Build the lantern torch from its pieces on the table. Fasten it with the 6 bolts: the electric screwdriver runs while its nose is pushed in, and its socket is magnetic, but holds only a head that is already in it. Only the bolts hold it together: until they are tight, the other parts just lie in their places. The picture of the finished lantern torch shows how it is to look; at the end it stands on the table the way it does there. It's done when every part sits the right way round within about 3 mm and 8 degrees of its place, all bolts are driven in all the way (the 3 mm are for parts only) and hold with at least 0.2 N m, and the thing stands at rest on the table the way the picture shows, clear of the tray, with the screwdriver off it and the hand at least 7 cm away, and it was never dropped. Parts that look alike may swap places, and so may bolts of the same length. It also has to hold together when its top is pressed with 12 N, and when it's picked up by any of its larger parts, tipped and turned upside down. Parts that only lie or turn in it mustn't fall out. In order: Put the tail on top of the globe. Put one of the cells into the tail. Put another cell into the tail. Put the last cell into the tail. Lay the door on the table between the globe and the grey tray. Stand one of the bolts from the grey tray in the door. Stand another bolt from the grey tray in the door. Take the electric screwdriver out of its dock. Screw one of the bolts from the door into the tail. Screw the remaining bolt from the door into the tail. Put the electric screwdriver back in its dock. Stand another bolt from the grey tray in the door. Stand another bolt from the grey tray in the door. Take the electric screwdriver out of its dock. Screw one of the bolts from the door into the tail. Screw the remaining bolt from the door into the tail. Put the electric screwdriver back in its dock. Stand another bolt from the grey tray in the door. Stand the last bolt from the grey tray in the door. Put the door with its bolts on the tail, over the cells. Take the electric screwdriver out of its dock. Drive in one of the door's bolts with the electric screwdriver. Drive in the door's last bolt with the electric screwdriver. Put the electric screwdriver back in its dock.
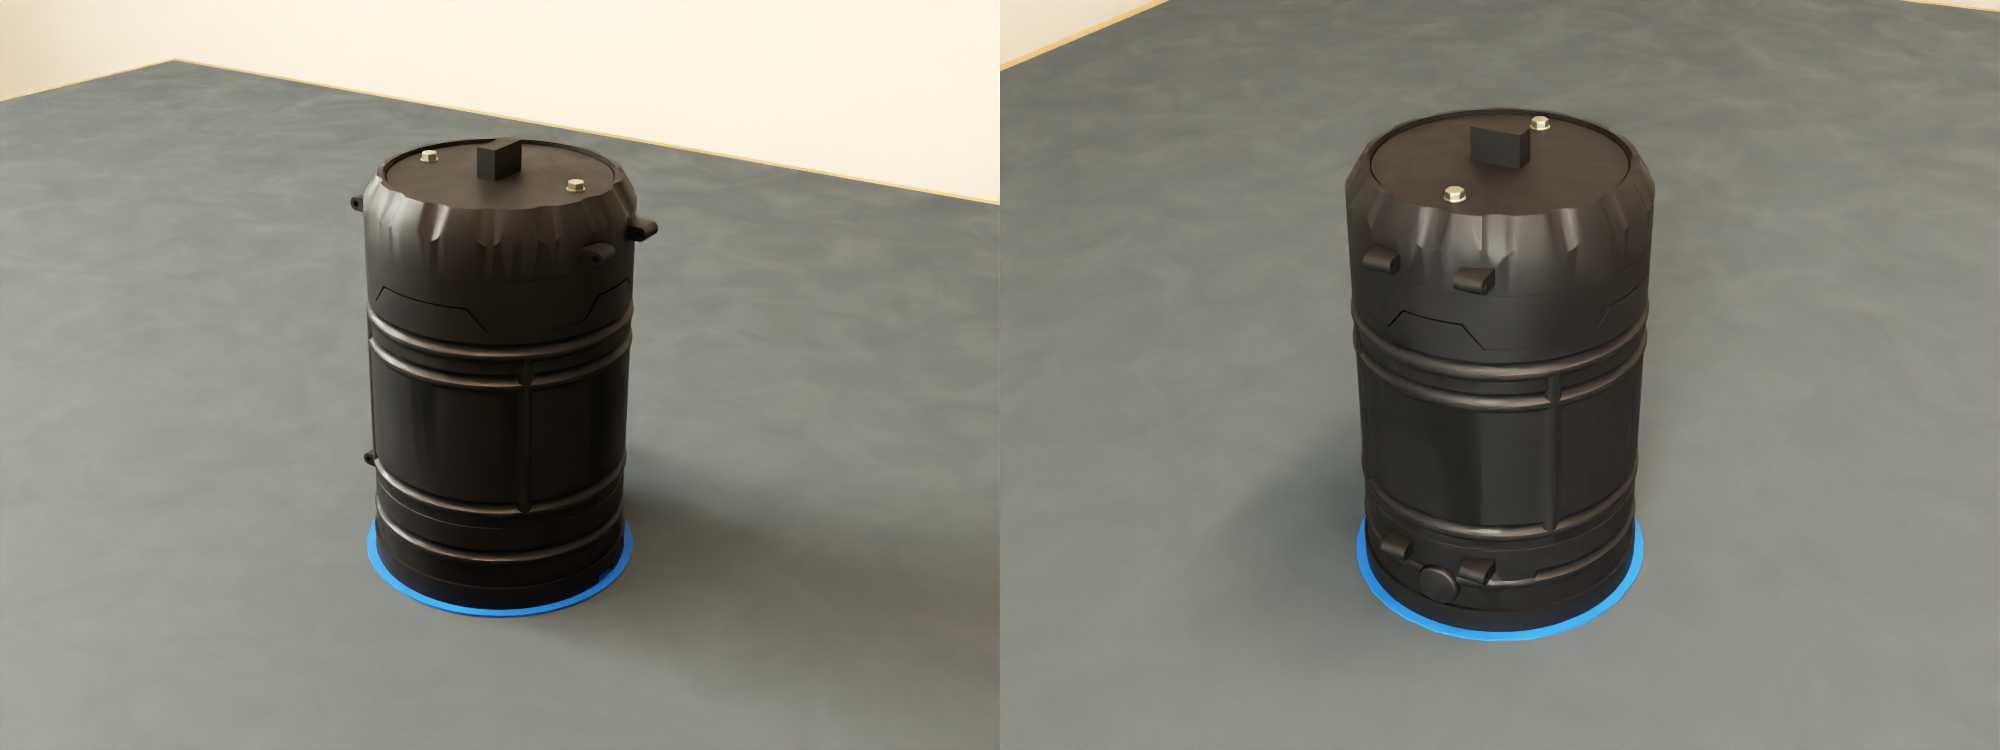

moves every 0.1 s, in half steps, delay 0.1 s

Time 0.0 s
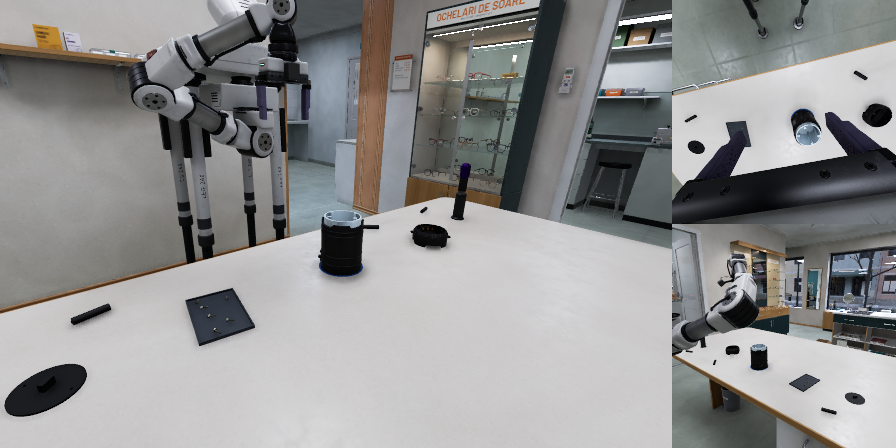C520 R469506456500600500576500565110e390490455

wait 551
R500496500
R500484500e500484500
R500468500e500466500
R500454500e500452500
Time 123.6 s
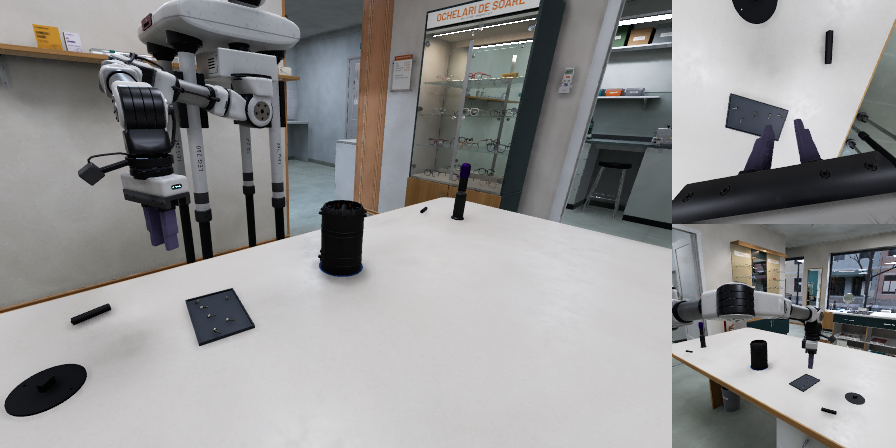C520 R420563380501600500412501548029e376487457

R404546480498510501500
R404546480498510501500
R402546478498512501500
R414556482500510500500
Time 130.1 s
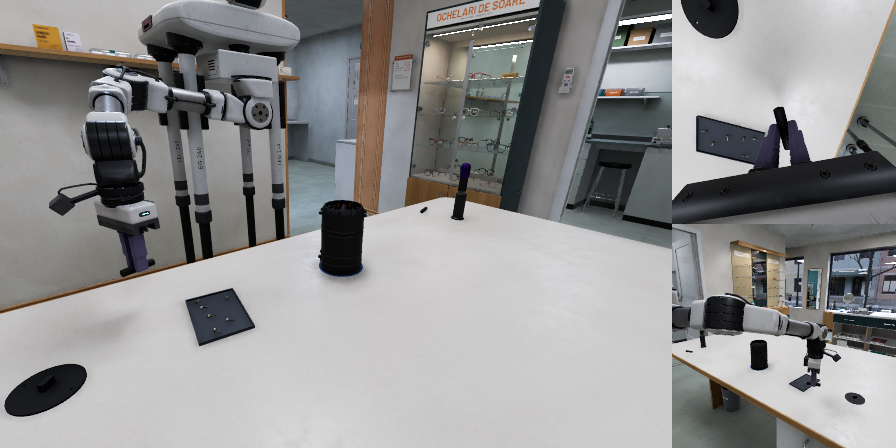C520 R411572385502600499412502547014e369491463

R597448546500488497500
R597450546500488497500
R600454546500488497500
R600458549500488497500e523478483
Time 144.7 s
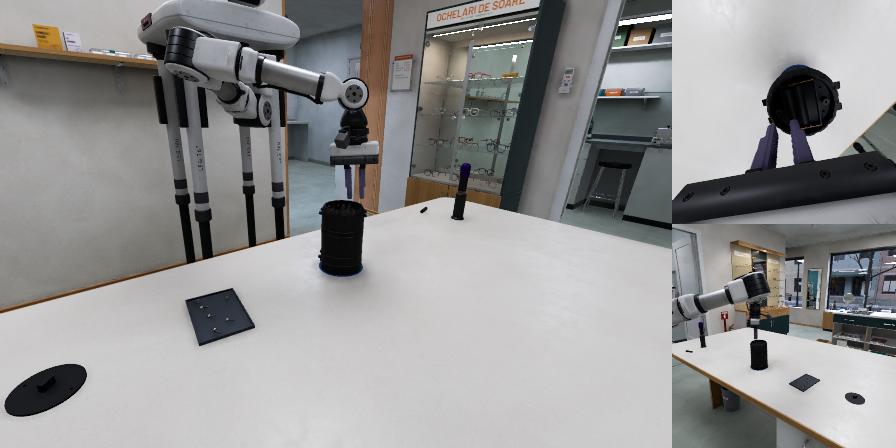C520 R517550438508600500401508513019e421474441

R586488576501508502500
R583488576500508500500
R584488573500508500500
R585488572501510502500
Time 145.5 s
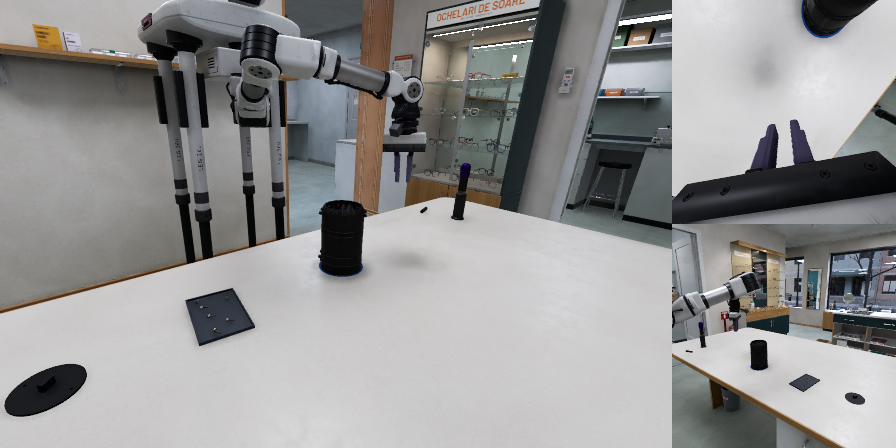C520 R551545469505600500403505525019e459471446

R572510591500510500500
R566516596500508500500
R560522598501508502500
R553530596501508502500
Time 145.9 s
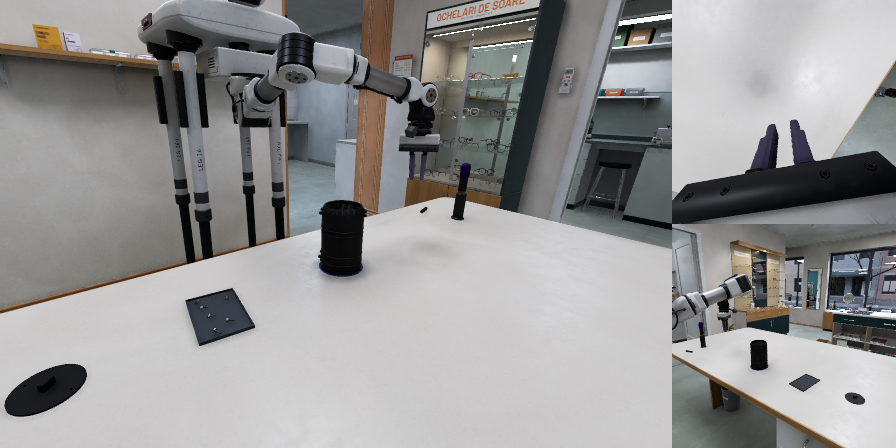C520 R565548488504600500405504531019e478472454

R548534596501510502510e574530550
R545540596500510500500
R540542597500508500500
R539540595500508500500
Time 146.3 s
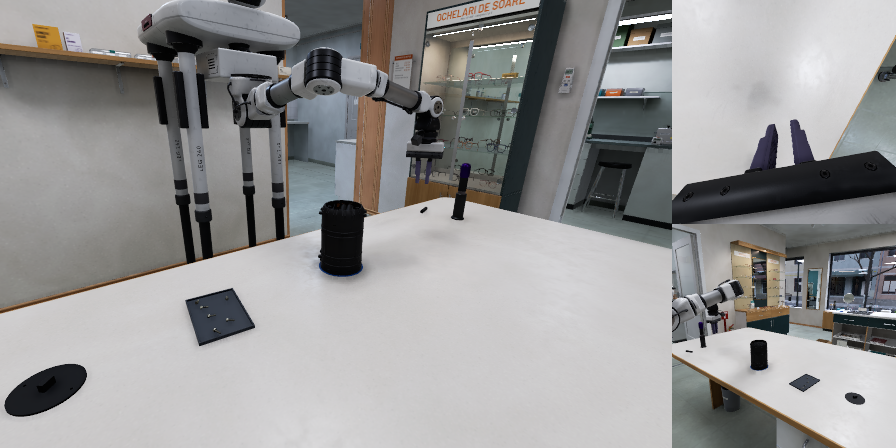C520 R575555508503600500407503537027e493478465

R539540595501508502500
R538542597501508502500
R536546598500508500500
R537546599500510500500
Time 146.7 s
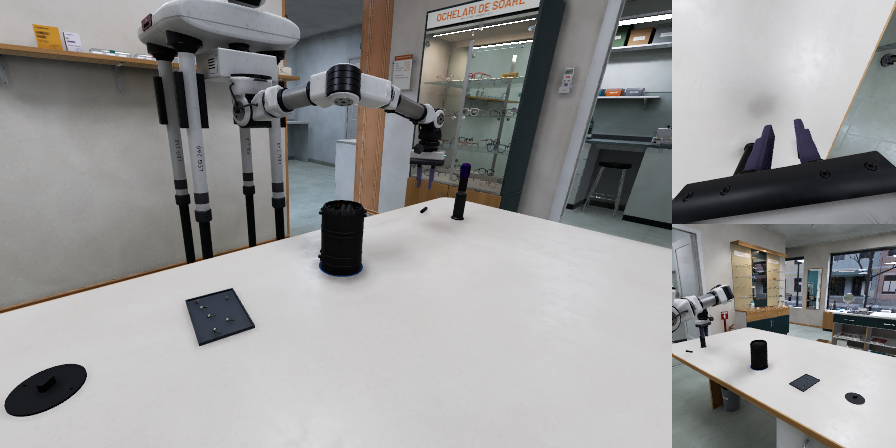C520 R583564527502600501410501543029e506484478

R540546600500510500500
R537546599501508502500
R532550596500508500500
R529558583500506500500
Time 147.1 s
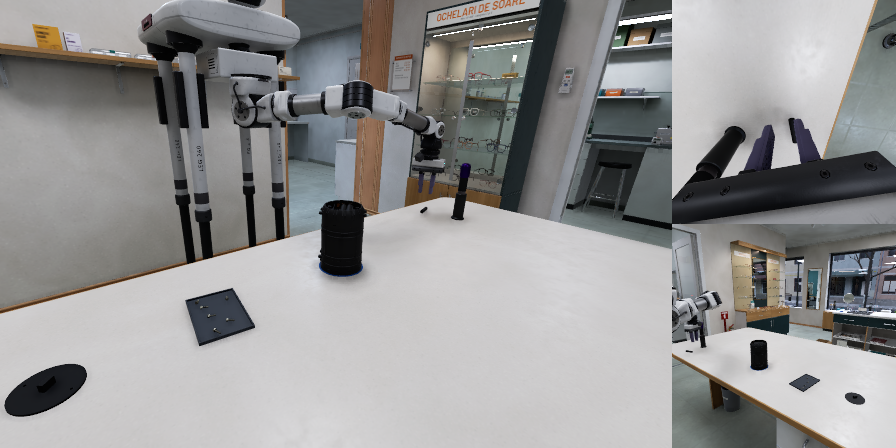C520 R591575550500600501413500549029e518494501

R523564561500504500500
R514558532
R505544512
R501522502
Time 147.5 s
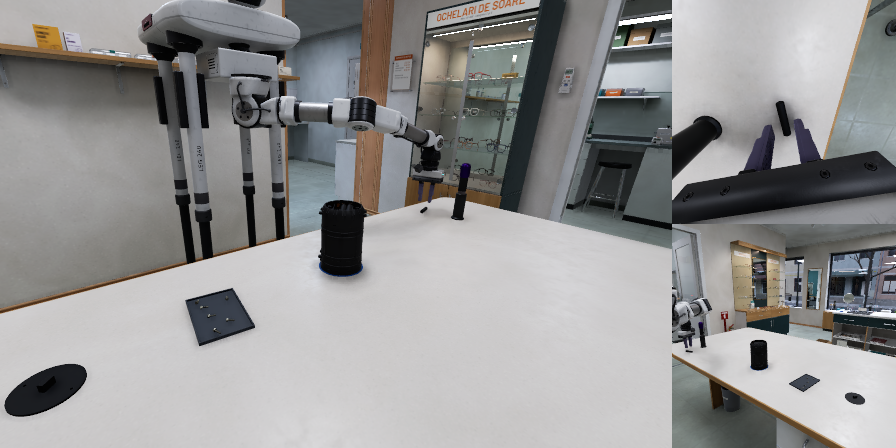C520 R594585558500600500414500551029e521502511

hold
hold
hold
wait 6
R500508500500502500500
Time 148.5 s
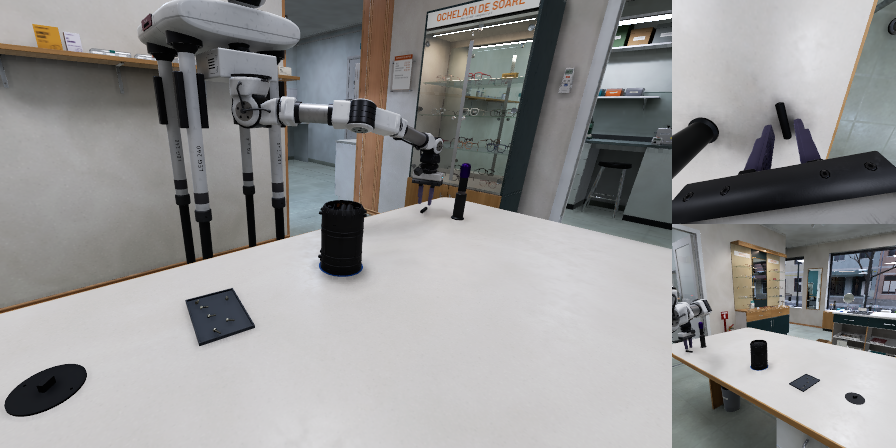C520 R594587558500600501414500551029e521503511

R503522500
R504534502
R501536502
R498528501
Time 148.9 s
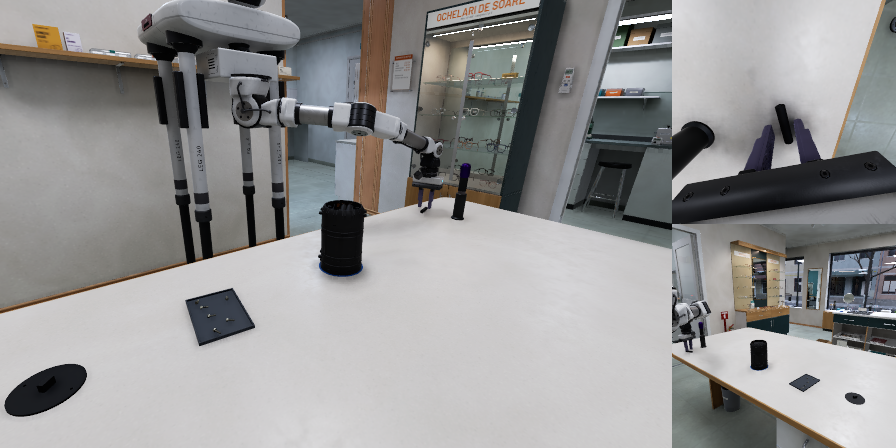C520 R595591559500600501414500551029e521506513

hold
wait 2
R500500500500500500497
hold
hold
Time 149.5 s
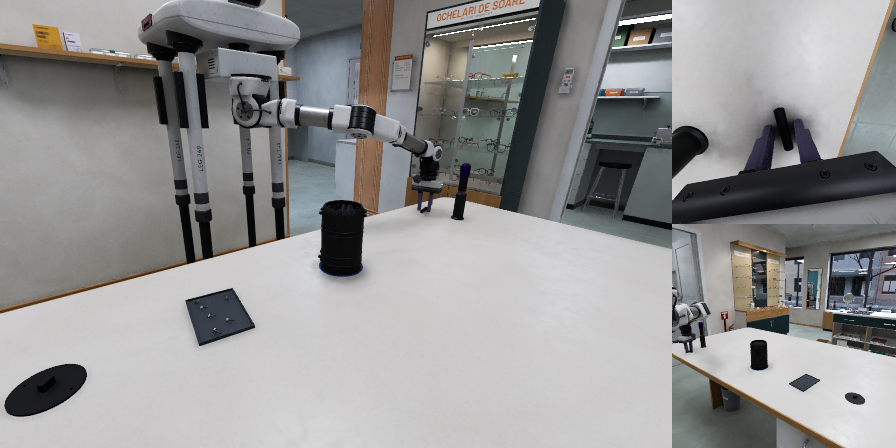C520 R595594558500600501414500551029e521508513

hold
R498500501500500500497
hold
R500500500500500500497
